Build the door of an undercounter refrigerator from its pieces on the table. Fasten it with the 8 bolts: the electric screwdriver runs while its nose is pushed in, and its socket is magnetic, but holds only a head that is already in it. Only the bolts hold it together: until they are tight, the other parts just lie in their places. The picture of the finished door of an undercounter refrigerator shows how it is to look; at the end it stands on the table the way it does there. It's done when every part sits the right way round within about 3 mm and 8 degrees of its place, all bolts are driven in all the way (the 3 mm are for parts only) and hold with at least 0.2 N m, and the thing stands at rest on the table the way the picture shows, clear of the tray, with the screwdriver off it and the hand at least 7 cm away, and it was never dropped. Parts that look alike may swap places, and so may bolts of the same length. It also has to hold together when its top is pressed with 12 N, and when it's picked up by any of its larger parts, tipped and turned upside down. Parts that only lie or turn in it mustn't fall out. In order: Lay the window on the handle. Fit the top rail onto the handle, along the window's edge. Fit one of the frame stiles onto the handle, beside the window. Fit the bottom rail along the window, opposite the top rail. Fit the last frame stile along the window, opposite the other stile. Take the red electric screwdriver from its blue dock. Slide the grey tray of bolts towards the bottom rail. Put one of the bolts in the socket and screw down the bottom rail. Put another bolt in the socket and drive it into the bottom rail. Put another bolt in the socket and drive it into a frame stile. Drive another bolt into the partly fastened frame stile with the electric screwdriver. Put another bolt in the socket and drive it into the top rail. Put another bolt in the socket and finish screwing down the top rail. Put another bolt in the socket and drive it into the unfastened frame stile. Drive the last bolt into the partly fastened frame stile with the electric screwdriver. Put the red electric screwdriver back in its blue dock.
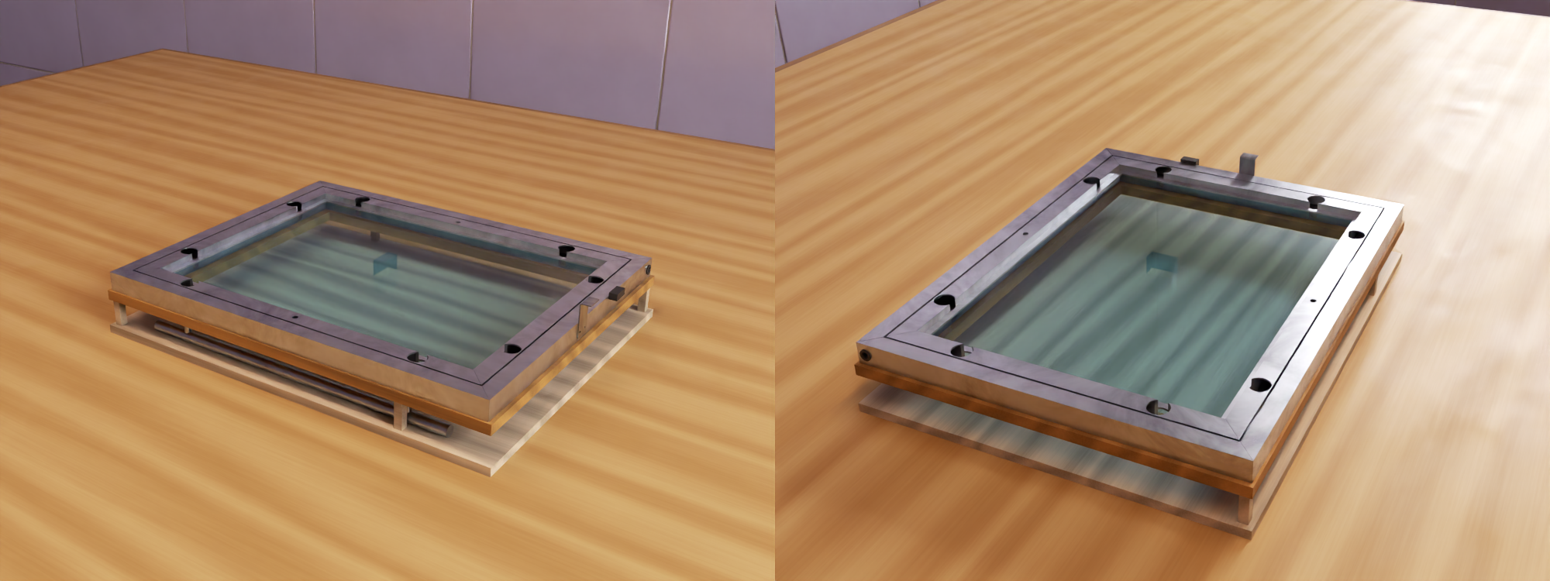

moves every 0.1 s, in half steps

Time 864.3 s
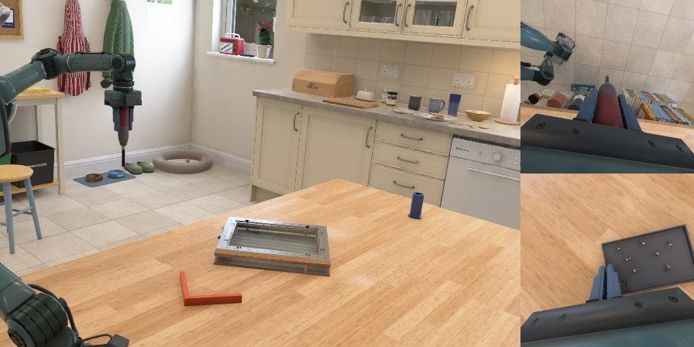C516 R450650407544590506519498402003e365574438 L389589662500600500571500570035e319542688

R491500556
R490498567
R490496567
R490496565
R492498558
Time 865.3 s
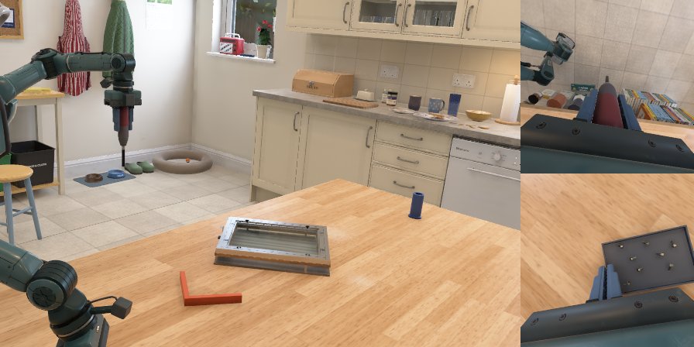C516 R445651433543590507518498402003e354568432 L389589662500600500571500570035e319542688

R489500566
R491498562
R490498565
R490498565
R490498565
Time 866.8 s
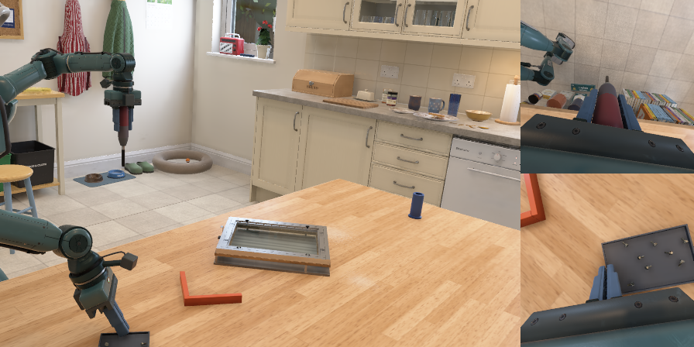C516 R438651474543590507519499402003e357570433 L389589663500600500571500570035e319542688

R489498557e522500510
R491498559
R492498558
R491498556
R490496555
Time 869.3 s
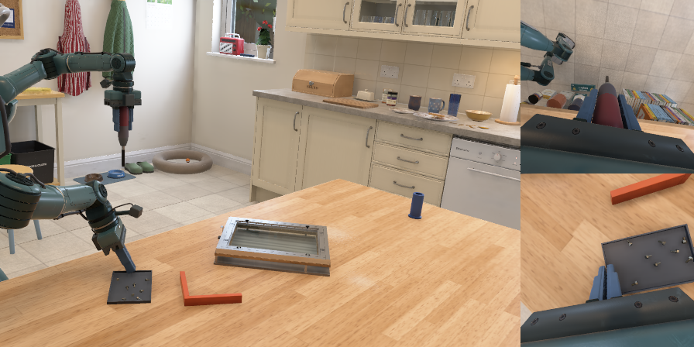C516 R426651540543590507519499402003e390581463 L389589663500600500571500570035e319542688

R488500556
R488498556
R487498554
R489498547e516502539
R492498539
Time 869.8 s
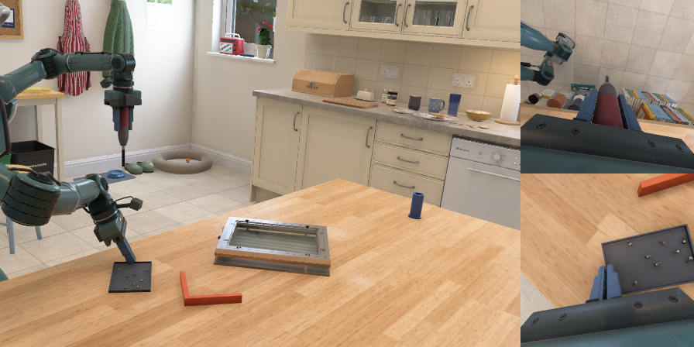C516 R424651551543590507519499402003e395583474 L389589663500600500571500570035e319542688

R496498525
hold
hold
hold
hold
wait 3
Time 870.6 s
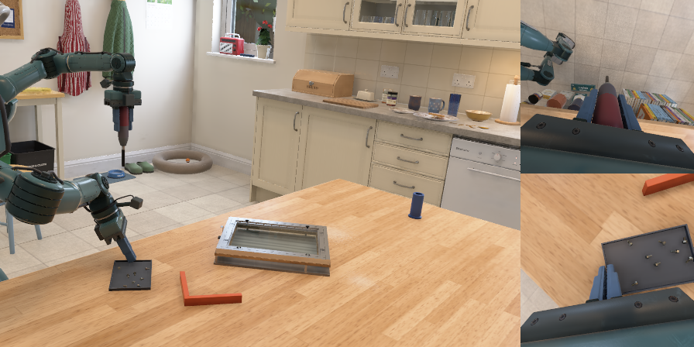C516 R423651553543590507519499402003e396583476 L389589663500600500571500570035e319542688

R498498507503498500514
R498498507503498500507
hold
hold
hold
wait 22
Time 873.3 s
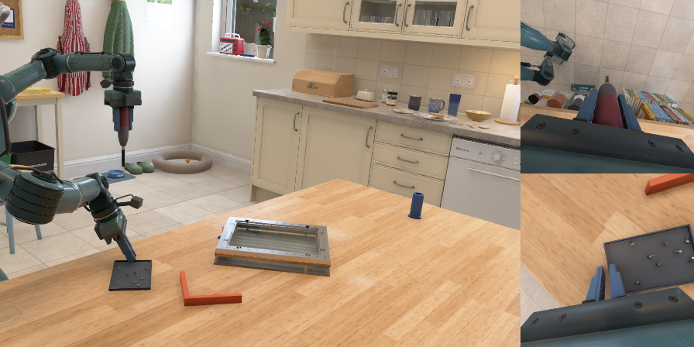C516 R423650554543590508520500402010e396583476 L389589663500600500571500570035e319542688

hold
hold
hold
hold
hold
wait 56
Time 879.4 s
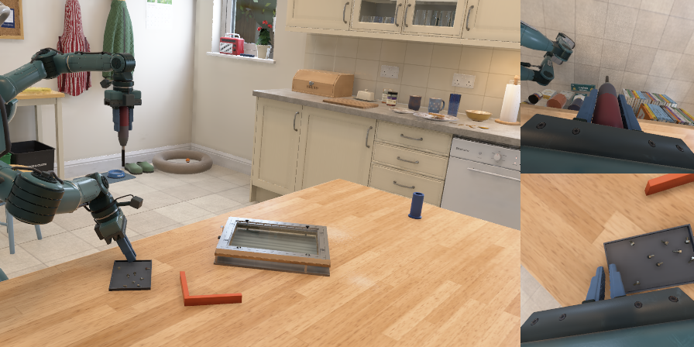C516 R423650554543590508520500402010e396583476 L389589663500600500571500570035e319542688

hold
hold
hold
hold
hold
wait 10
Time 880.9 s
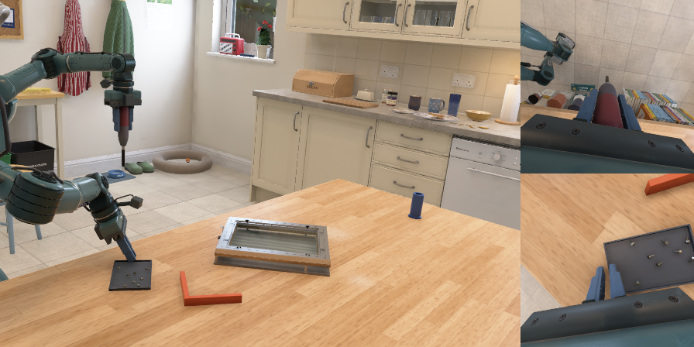C516 R423650554543590508520500402010e396583476 L389589663500600500571500570035e319542688

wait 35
R500492500 L500490500
R500478500e501478501 L500476500e500480500
R500460500e501458501 L500458500e500460500
R500448500e501446501 L499446499e500446500
R499446499e500446500 L499444499e500444500
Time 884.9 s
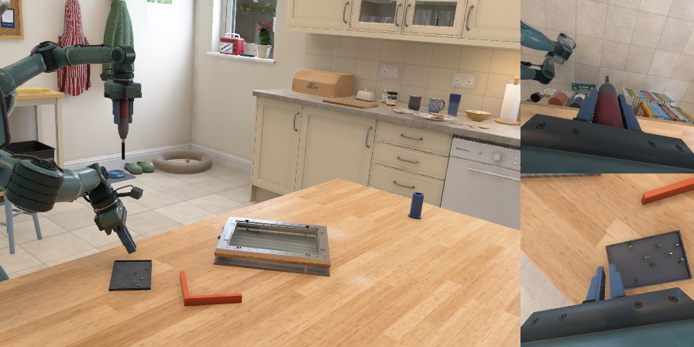C516 R423643554543590508520500402010e396576476 L389581663500600500571500570035e319535688

R500448500e500446500 L500446500e500446500
R500456500e499454501 L500452500e501452501
R500468500 L500466500
L500484500
hold
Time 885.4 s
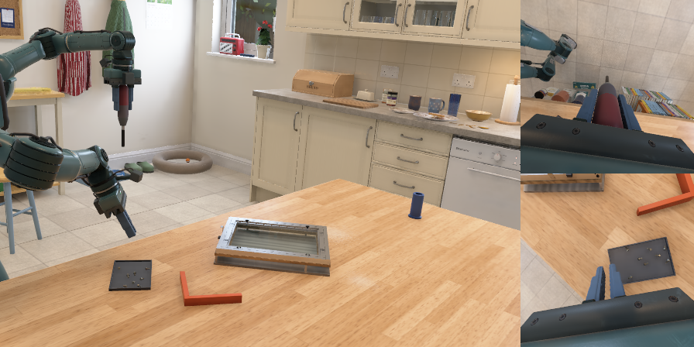C516 R423633554543590509520500402010e396567476 L389572663500600500571500570035e319526688

hold
hold
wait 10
R500498494500500503500
R501496483498500504500
R504492465498500507500
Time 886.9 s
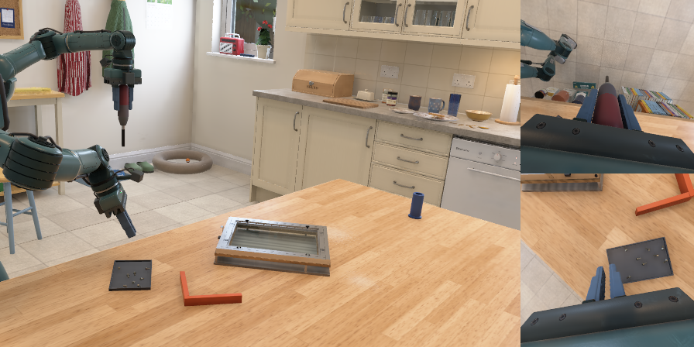C516 R423633552542591508520500402010e396566475 L389572663500600500571500570035e319526688

R505488445498500513500
R506484425496500520500
R505480412496500522500
R506478404496500525500
R506478401496500525500
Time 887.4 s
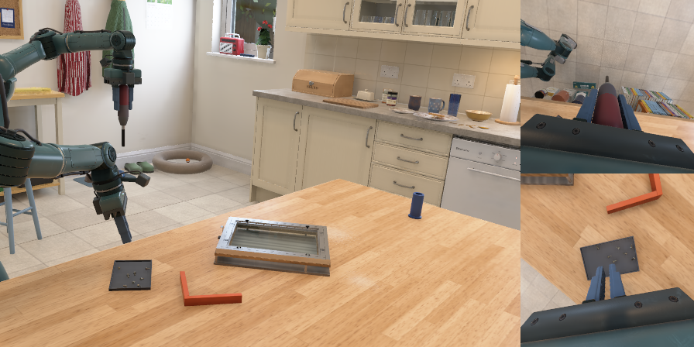C516 R425628533526596505520500402010e388560459 L389572663500600500571500570035e319526688

R507480400494500524500e462470445
R507480400494500524500
R507480406494500524500
R505482415494500521500
R503488434496500517500
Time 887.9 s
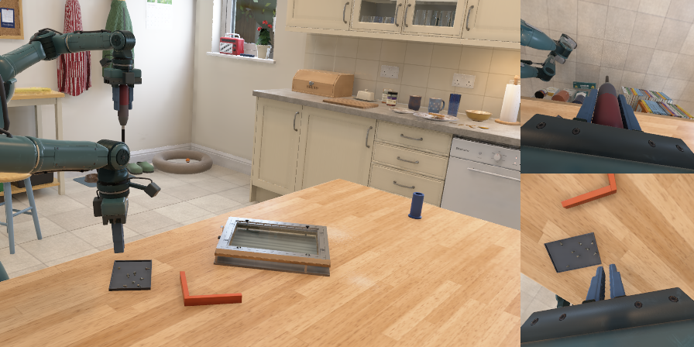C516 R426623508505600501520500402010e379555448 L389572663500600500571500570035e319526688

R501492453499500511500
R502496475500500506500
hold
R500500497
hold
hold
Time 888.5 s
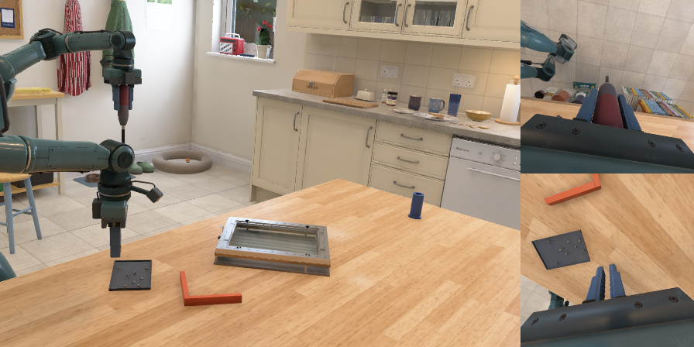C516 R426622501500600501520501402010e377554446 L389572663500600500571500570035e319526688

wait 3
B501500499
B505504491
B512512476
B521520460
B529525447
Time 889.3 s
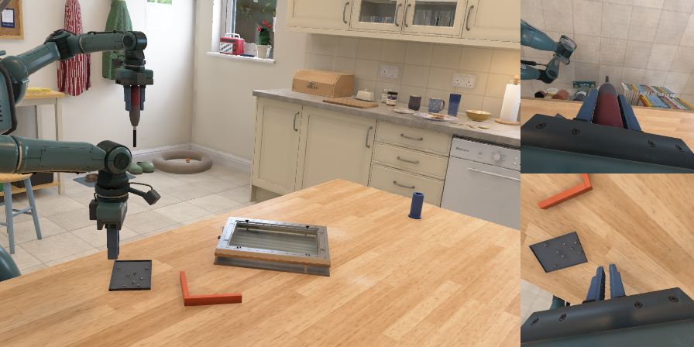C516 R426622498500600501512501401010e373554446 L402571662500600500577500564035e331526692

B534529438
B535530435
R500500500 B533529438
B528524447
B521519460
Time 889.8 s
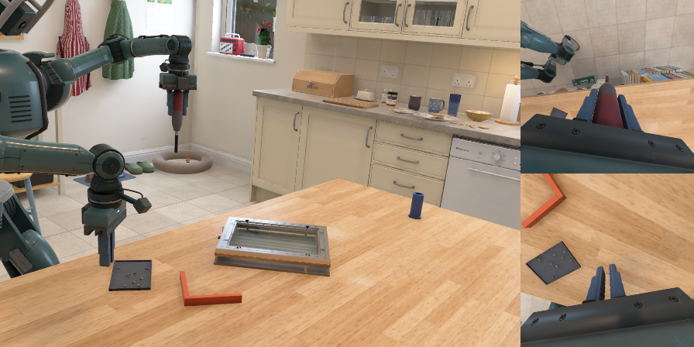C516 R425622489500600500490500400010e362554451 L436572655500600500589500546035e374526699

B513511476
B505505489
B503505491
B505512481
B511520468
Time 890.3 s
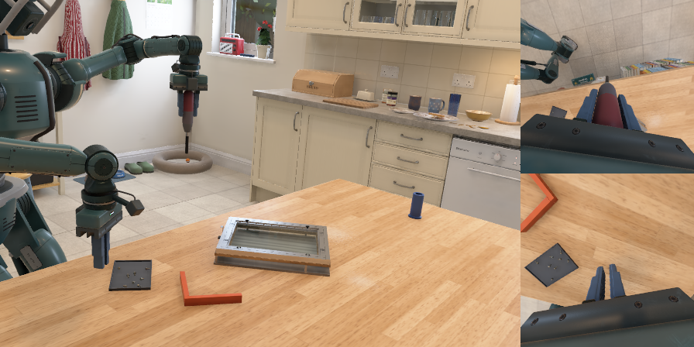C516 R422622487500600501484501401010e357554453 L445571652500600500592500540035e387526700

R501500501499500501500 B515526458
B518531451
R500500500 B519533447
B519533447
B518531449
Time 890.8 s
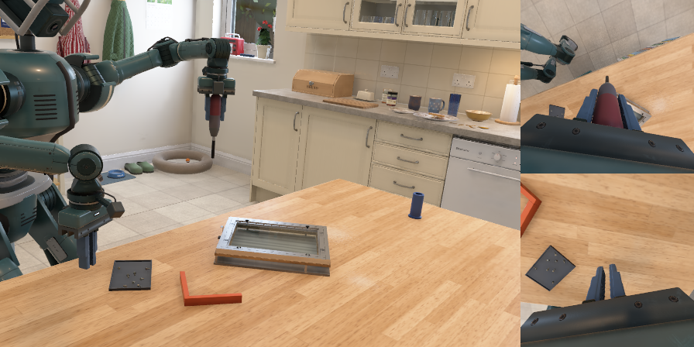C516 R416622486500600500466500406010e346554463 L468572644500600500597500523035e418526701

B516528455
B513524462
B509517473
B505509484
B502504493
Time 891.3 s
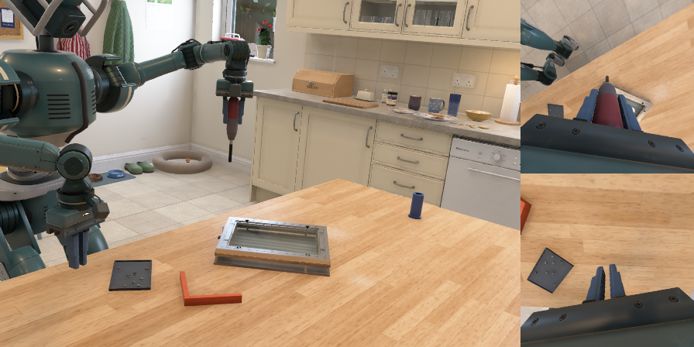C516 R411622485500600500456500410010e338554472 L480572637500600500599500512035e439526699

B501506491
B502512483
B503520472
B505526463
L500498500 B506531457
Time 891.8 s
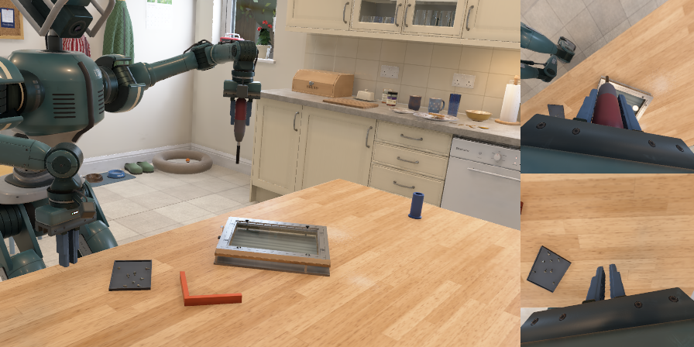C516 R405622487500600500448500414010e333554479 L487572632500600500600500503035e450526698

B507533453
B507534451
B507534451
B506532455
B505528460
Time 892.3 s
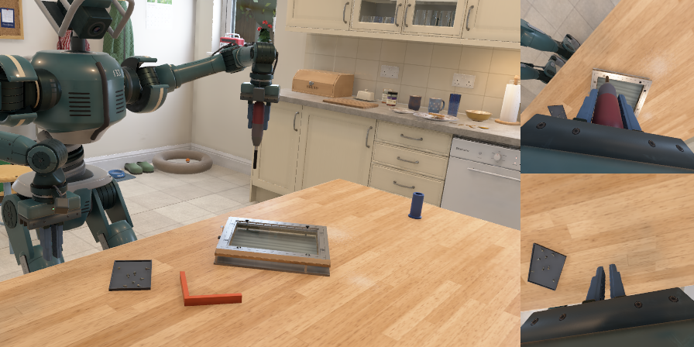C516 R395622493500600500434500425010e322554497 L501572621500600500599500486035e476526692

B504523467
B503517475
B502510486
B500504493
B499505492
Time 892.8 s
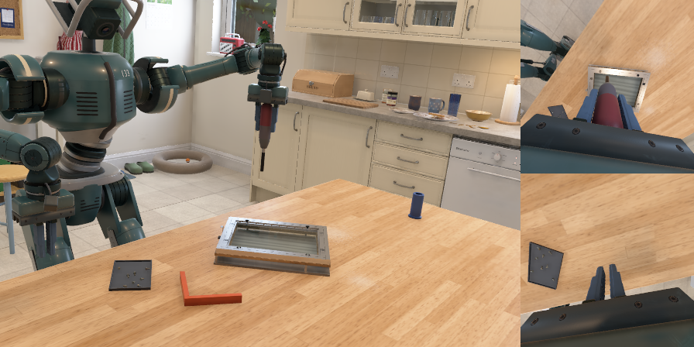C516 R391622496500600500429500429010e318554506 L505572616500600500598500479035e487526688

B498511484
B497519473
B496526464
B496531457
R500500500 B495534453
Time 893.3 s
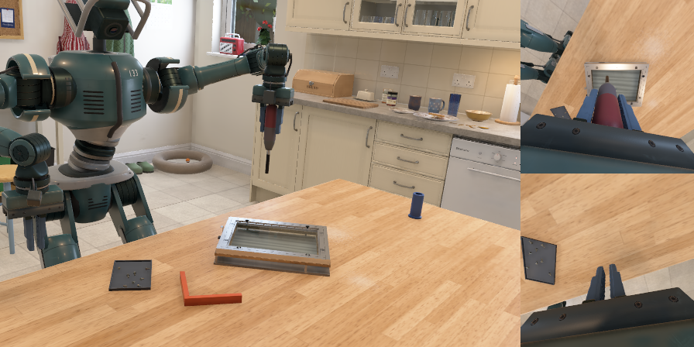C516 R382622504500600500421500438010e311554520 L509572610500600500595500468035e498526684

B495535451
B495535452
B496533455
B496529460
B497523467
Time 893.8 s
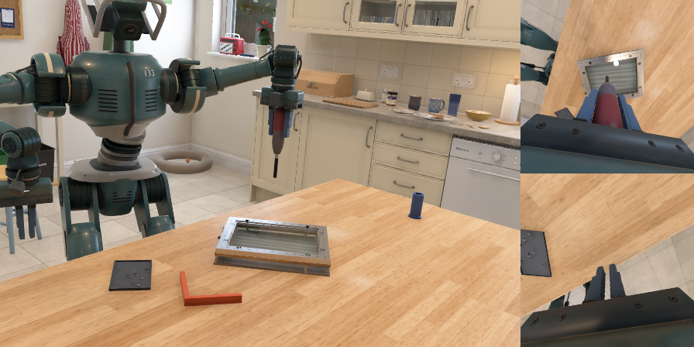C516 R372622517500600500412500452010e305554545 L515572601500600500588500453035e517526676

B497517475
B498510485
hold
hold
hold
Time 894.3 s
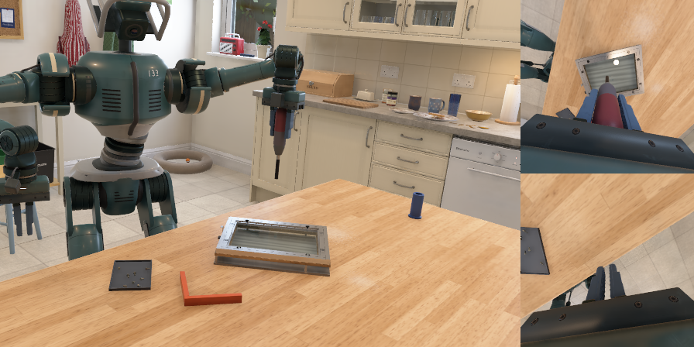C516 R369622520500600500411500455010e303554553 L515572598500600500586500449035e521526672

hold
hold
hold
hold
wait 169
R503500500500496500500
